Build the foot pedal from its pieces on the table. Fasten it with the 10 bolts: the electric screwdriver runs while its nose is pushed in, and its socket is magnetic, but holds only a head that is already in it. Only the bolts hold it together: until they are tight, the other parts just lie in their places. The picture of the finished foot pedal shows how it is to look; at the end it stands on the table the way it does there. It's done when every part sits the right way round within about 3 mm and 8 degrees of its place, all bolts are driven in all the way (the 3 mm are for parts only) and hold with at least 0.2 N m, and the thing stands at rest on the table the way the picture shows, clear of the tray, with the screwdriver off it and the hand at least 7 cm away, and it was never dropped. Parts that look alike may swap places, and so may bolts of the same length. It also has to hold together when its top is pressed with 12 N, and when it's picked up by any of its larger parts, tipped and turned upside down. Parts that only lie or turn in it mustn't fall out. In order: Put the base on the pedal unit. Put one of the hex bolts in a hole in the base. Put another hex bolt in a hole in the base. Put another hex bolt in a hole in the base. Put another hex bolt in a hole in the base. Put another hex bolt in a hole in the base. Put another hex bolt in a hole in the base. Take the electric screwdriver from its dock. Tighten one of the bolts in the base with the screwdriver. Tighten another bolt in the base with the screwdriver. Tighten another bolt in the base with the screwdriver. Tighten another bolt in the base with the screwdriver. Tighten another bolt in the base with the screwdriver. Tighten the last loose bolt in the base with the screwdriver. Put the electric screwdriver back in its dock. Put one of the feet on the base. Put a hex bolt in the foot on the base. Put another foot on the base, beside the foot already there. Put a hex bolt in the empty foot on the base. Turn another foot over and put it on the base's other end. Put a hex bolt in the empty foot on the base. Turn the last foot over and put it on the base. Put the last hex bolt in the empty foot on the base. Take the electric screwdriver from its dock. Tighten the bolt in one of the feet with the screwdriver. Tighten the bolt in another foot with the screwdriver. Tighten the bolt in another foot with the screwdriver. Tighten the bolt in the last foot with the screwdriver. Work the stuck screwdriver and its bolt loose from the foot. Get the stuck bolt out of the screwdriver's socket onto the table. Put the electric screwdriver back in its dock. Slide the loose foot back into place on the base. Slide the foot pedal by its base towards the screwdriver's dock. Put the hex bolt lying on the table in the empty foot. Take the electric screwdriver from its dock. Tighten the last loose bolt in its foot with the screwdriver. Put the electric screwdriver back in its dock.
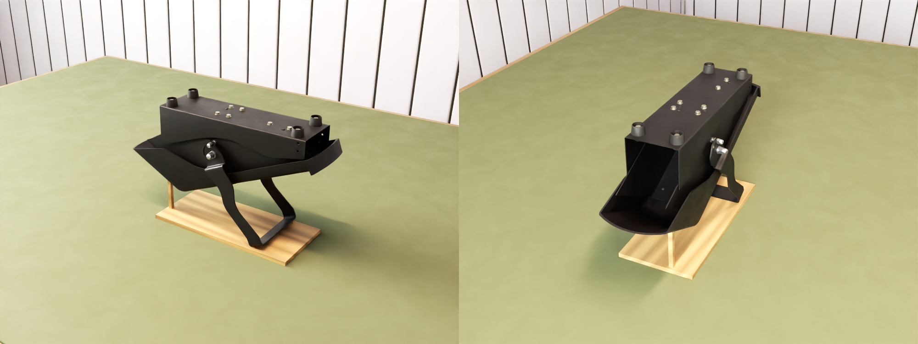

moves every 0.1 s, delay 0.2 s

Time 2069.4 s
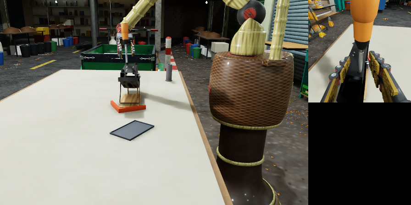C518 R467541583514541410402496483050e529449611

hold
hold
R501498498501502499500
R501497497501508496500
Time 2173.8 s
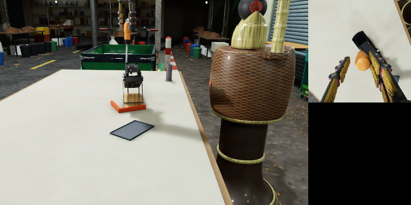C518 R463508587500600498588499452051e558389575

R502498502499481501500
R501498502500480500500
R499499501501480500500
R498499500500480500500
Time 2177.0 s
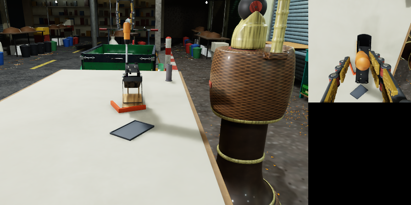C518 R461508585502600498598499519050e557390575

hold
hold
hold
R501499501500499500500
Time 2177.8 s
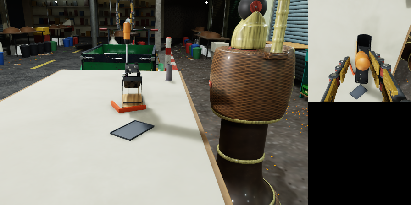C518 R461508585502600499597498523050e557390575

R499498498499480500500
R499498499499480500500
R499498499500480500500
R499498498500480500500
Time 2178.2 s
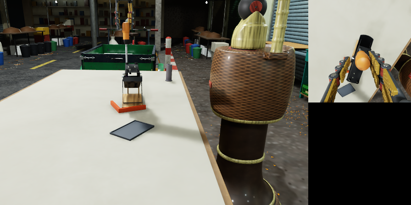C518 R460508583503600499588498548051e556391575

R500498497500480501500
R500499498500481501500
R501499499500487500500
hold
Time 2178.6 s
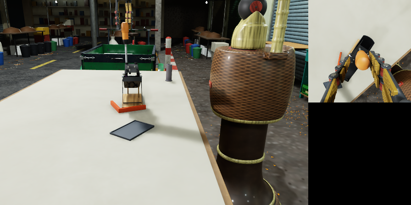C518 R460508582503600499571498570051e556391574

hold
hold
hold
hold
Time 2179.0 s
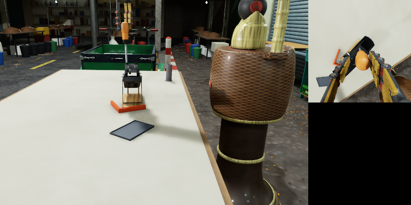C518 R460508582504600500563498578051e555391574

hold
hold
hold
hold
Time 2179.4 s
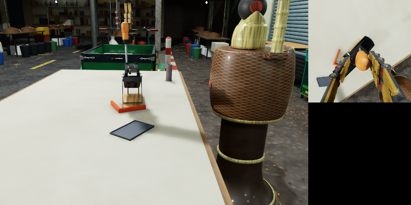C518 R460508582504600500563498578051e555391574

hold
hold
hold
hold
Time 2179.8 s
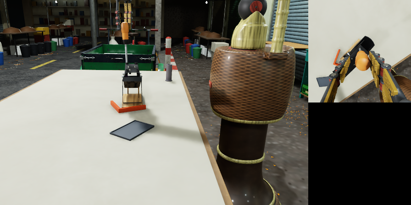C518 R460508582503600500563498578051e555391574

hold
hold
hold
hold
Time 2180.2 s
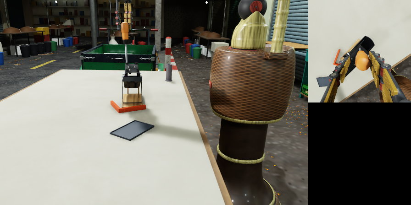C518 R460508582503600500563498578051e555391574

hold
hold
hold
hold
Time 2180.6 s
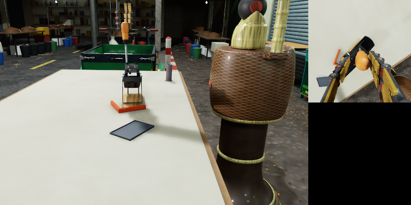C518 R460508582503600500563498578051e555391574

hold
hold
hold
hold
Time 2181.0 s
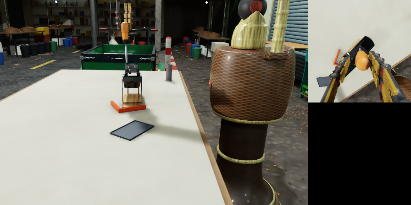C518 R460508582503600500563498578051e555391574

hold
hold
hold
hold
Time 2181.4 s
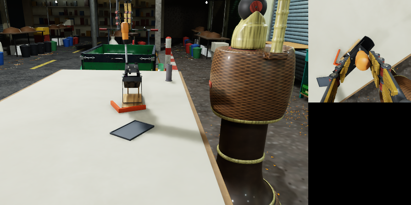C518 R460508582503600500563498578051e555391574

hold
hold
hold
hold
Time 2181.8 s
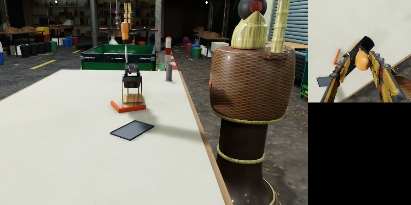C518 R460508582503600500563498578051e555391574

hold
hold
hold
hold
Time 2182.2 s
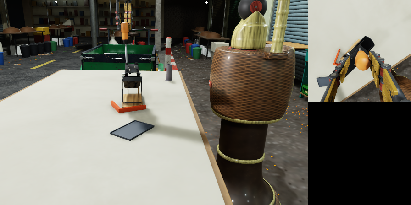C518 R460508582503600500563498578051e555391574

hold
hold
hold
hold
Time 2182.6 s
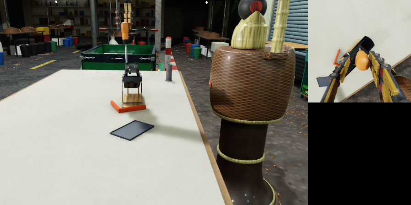C518 R460508582503600500563498578051e555391574

hold
hold
hold
hold
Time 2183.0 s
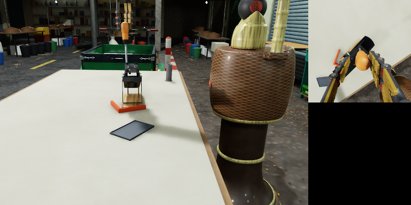C518 R460508582503600500563498578051e555391574

hold
hold
hold
hold
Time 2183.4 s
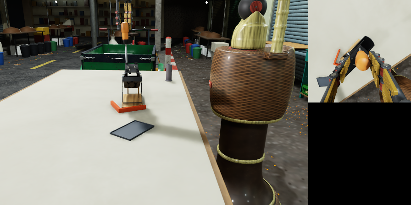C518 R460508582503600500563498578051e555391574

hold
hold
hold
hold
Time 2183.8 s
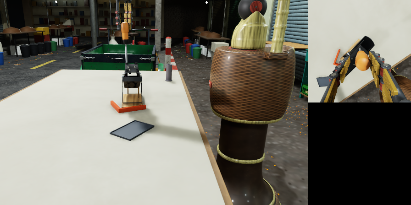C518 R460508582503600500563498578051e555391574

hold
hold
hold
hold
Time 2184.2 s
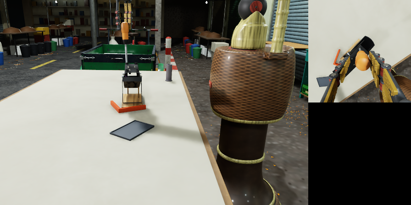C518 R460508582503600500563498578051e555391574

hold
hold
hold
hold
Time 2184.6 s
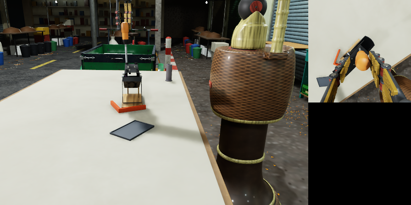C518 R460508582503600500563498578051e555391574

hold
R501498500500500500521
R500498501
R500497502
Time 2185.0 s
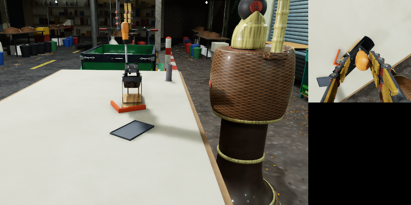C518 R460508582503600500563498578051e555391574

hold
R501498501500504501500
R502498501500521501500
R502499501500538500500
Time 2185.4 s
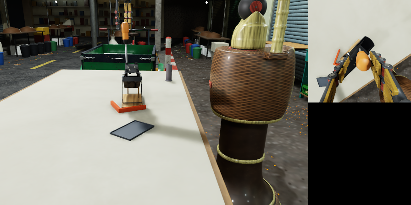C518 R459508582504600500563498578059e555391574

R501498501500548500500
R501499500500550500500
R501498500500551500500
R502499501500551500500
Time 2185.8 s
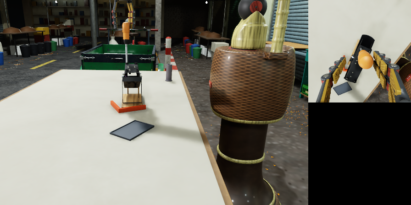C518 R459508583503600499590498544072e555391574

R501498501500550500500
R501499501500550500500
R501498501500550500500
R501499501500550500500
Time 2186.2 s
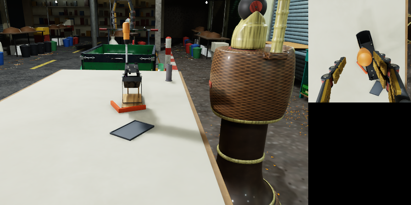C518 R459508584501600498597498476072e555391574

R501498501500550500500
R501499500500550500500
R502499500500550500500
R502499500500550500500
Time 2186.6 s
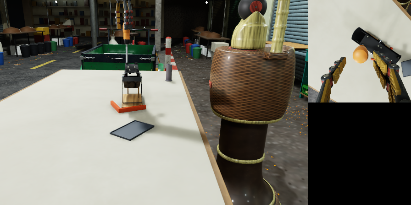C518 R460508585499600498559499419072e555391574

R501498501500551500500
R501498501500551500500
R501498501500550500500
R501498501500545500478
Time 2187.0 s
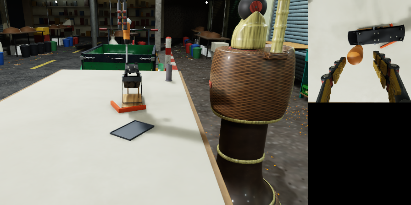C518 R462508585498600499493499400072e556391574

R501498501500529500500
hold
hold
hold
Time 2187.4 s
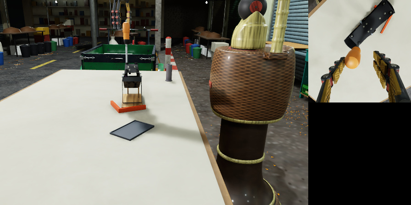C518 R462508584498600501438499421072e555391574

hold
hold
hold
hold
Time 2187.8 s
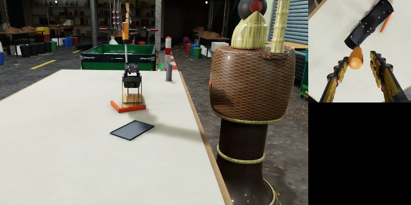C518 R463508584498600501437500422052e555391574

hold
hold
hold
hold
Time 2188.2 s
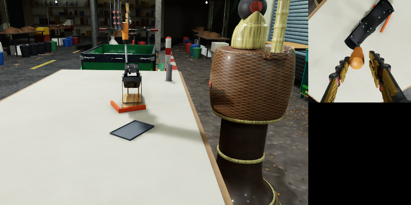C518 R463508585498600501438500422050e555391574

hold
hold
hold
hold
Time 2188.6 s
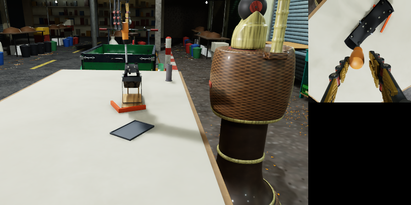C518 R463508584498600501438500422050e555391574

hold
hold
hold
hold
